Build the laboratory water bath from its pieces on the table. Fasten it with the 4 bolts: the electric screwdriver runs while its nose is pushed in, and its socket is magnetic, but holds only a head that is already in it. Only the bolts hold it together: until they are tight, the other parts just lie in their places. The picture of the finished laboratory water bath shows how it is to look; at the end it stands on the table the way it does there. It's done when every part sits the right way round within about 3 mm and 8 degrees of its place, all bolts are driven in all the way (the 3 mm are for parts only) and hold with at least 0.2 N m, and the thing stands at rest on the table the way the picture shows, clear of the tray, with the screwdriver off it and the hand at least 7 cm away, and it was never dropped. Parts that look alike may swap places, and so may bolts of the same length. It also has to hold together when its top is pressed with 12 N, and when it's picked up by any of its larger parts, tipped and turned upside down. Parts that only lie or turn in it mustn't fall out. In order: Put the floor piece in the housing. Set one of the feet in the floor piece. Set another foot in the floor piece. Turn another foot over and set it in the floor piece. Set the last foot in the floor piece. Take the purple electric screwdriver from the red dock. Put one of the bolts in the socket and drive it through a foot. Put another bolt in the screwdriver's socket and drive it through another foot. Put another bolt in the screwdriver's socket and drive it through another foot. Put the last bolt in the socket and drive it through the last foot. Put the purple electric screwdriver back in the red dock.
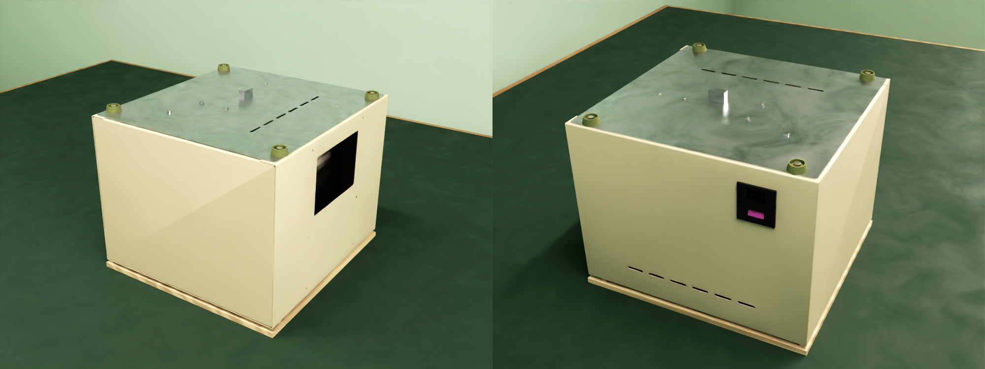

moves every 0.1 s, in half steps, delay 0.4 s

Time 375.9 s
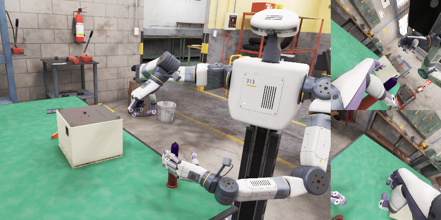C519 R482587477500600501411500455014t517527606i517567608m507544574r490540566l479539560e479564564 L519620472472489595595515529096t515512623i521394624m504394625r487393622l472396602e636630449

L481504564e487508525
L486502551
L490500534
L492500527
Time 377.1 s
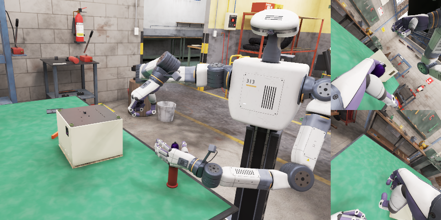C519 R482587477500600500411500455014t517527606i517567608m507544574r490540566l479539560e479564564 L512621495472489595595515529096t515512623i521394624m504394625r487393622l472396602e630633459

Lt513459501i500562481m501552483r501537498l501518507
Lt516438489i499558449m501562457r502568467l505553499
Lt512447481i496528443m501545445r503559441l507566471
Lt507465480i500501461m500515459r502530445l505545447
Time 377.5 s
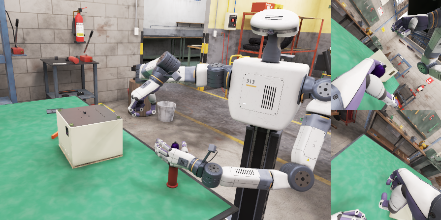C519 R482587477500600500411500455014t517527606i517567608m507544574r490540566l479539560e479564564 L512621495472489595595515529092t516508624i521405627m504398626r487394622l472396602e630633459

Lt502485487i502497486m500502480r500502469
Lt501494494i501497492m500500489r500497488l500499480
Lt498496495m500499490r500496488l500495486
Lt500496497i500496492m500498489r500495488l499494487
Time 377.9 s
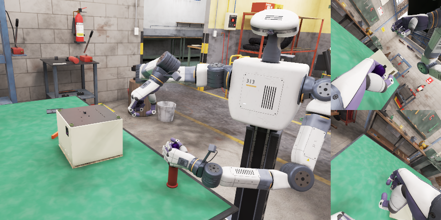C519 R482587477500600500411500455014t517527606i517567608m507544574r490540566l479539560e479564564 L512621495472489596595515529000t533444611i520462573m505460575r490465571l478465577e630633459

Lt502495497i500495491m500497489r500494489l500493484
L498492496499500498500t501495497i500495490m500496489r500493488l500492484
L498484496498500496500t500497498i501494490m500495488r500493487l500491485
L498472496497500497500t499497498i501493489r499492487l500490484
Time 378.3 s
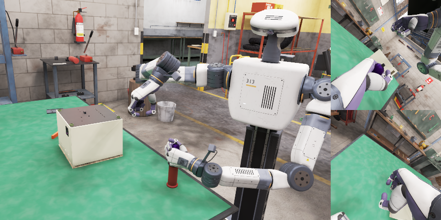C519 R482587478500600500411500455014t517527606i517567608m507544574r490540566l479539560e479564564 L512621496473489595595515529000t533440605i520463571m505462572r490466568l478467566e630633459

L501462497m501494487r499491486l500491483
L500444500497500499500t500497498i501492489l500491484e498480458
L498430501m500493486r499491485l500491482
L498424501l500491483
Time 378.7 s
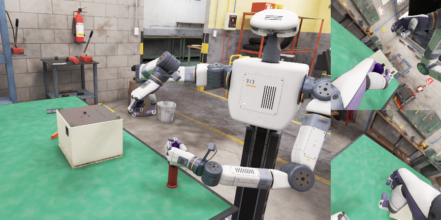C519 R482587477500600500411500455014t517527606i517567608m507544574r490540566l479539560e479564564 L512619495472489595595513529000t535438604i520463570m505463571r491466567l478467566e630632457

L500426500m500492486r500491485l500491482
L502424499m500492486e489458446
L504426498r500491485
L502436499i501492489m500492486r500491484
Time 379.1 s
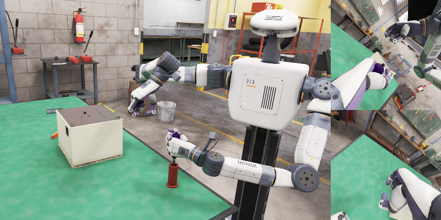C519 R482587478500600500411500455014t517527606i517567608m507544574r490540566l479539560e479564564 L512606495472490596595513529000t535437603i520463569m505463570r490467566l478468565e629628449

L500454500
L500476500l500491482
L500490500m500492486
Li501492489r499490484
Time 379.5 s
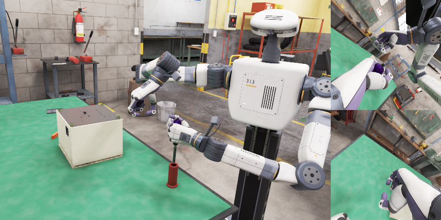C519 R482587477500600500411500455014t517527606i517567608m507544574r490540566l479539560e479564564 L512592495472490596595513529000t535437603i520463569m505464570r491467566l478468564e627620439

Ll500490481
Lm500492486
hold
Ll501490481
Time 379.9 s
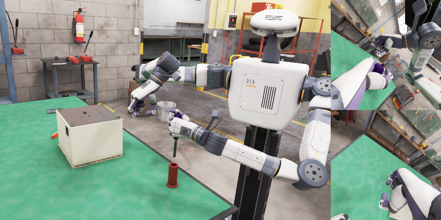C519 R482587478500600500411500455014t517527606i517567608m507544574r490540566l479539560e479564564 L512589495472490596595513529000t535437603i520463569m505464569r491468565l478469564e626618437

L500498500
hold
hold
Li500492489
hold
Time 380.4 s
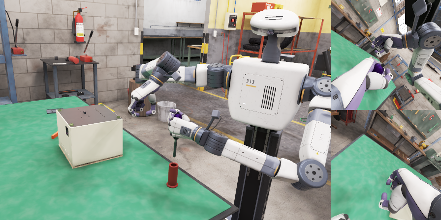C519 R482587478500600500411500455014t517527606i517567608m507544574r490540566l479539560e479564564 L512589495472490596595513529000t535437603i520464569m506464569r491468565l479469563e626618437

hold
hold
Li501492490
hold
hold
Ll500490481
hold
hold
Ll499490481
hold
Li501491490
hold
hold
Lm500491487
hold
Ll499490481
hold
hold
hold
Li501491491
hold
hold
hold
Lr500489485
Ll500490481
hold
hold
hold
Li500491491
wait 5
Lm499491488
Lr499490485
hold
hold
Li501491490m500491487l499490481
hold
hold
Ll500490481
hold
hold
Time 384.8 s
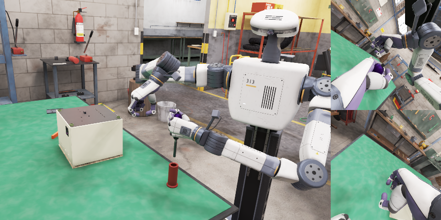C519 R482587478500600500411500455014t517527606i517567608m507544574r490540566l479539560e479564564 L512589495472490596595513529000t535437603i520464569m505464569r491468565l478470563e626618437

hold
hold
hold
Li502491491
Lm500491486
hold
Li501491491r499489486
hold
hold
hold
hold
hold
Ll499490482
hold
hold
Lm501492486
hold
Li500491491
Lm500491486
hold
hold
Li501491491
hold
Ll500490481
hold
hold
Lm499491487r500489486
hold
hold
hold
hold
Lm500491487
hold
hold
hold
Lr499489486
hold
hold
Ll499490482
hold
hold
hold
Ll500490482
hold
hold
hold
Li502491491m500491488
hold
hold
hold
Li501491491
hold
hold
hold
hold
hold
Ll499490482
hold
hold
Li500491491
hold
hold
Lr499490485
hold
hold
hold
hold
hold
Li501491491
hold
hold
Ll500490482
hold
hold
hold
Li502491490
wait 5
Li501491491r499489486
hold
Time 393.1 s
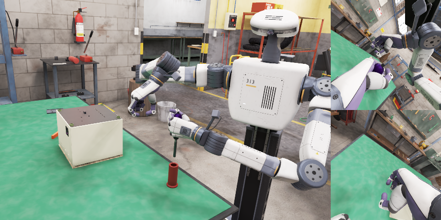C519 R482587478500600500411500455014t517527606i517567608m507544574r490540566l479539560e479564564 L512589495472490596595513529000t535437603i520464569m506464569r491468565l478470563e626618437

hold
hold
hold
hold
Ll499490482
hold
hold
hold
Li500491491
hold
hold
hold
hold
Ll500490482
hold
Li501491491
hold
Lr500489486
hold
hold
hold
hold
Li502491491
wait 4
Lr499489486
hold
Ll499490482
Li501491490
L500490500l500490482
L500478500l499490482
L500468500
L501470502
L501478502
Lm499490488
Li500491491l500490482
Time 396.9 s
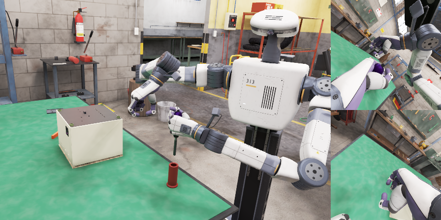C519 R482587478500600500411500455014t517527606i517567608m507544574r490540566l479539560e479564564 L512586495472490595595513529000t535437603i520464569m506464569r491468565l478470563e625616436

hold
hold
Lm500491487
B500499500
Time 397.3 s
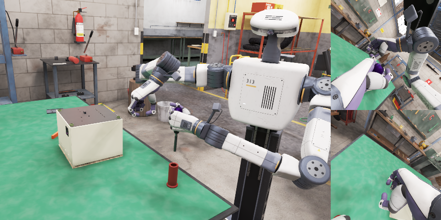C519 R482587478500600500411500455014t517527606i517567608m507544574r490540566l479539560e479564564 L512583495472490596595513529000t535437603i520464569m505464570r491468565l478470563e624613433

Li501491491 B499495498
B496489494
Lr499489486 B493482491
Lm500492486 B492476488
B490470484
B488464481
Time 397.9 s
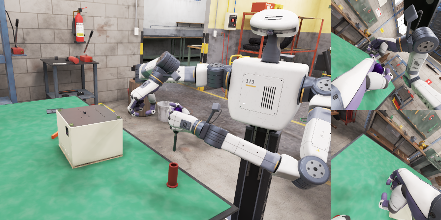C519 R481587480499600501410500456014t517527606i517567608m507544574r490540566l479539560e478564567 L511583497473490596595513528000t535437603i519464569m505464570r491468565l478470563e622613435

B487458479
B486452477
B485447474
Li502491491 B484442471
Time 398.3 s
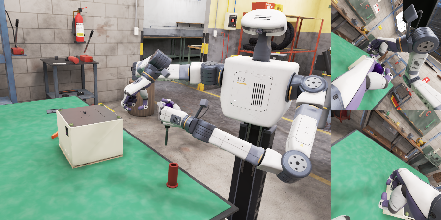C519 R472587494500600501409500459014t517527606i517567608m507544574r490540566l479539560e474564578 L503583510476490597596513525000t535437603i520464569m505464569r491468565l478470563e614613442

B485439470
Ll499490482 B486434468
Lm500491487 B487432467
B488429466
